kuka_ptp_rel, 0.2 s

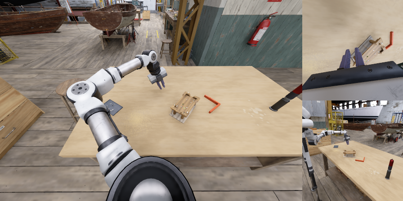R joints -46 100 87 89 65 76 -63, 801 -75 155, 3 -38 -92, 35 -86 37, 15. Torso joints 555. Base. Head 0 46. Camera 250 0 588, 69 0 -72, 0 -100 0

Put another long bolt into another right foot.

PTP_REL {A1 -6.99, A2 -1.32, A3 -1.09, A4 4.37, A5 3.11, A6 -2.67, A7 7.80}
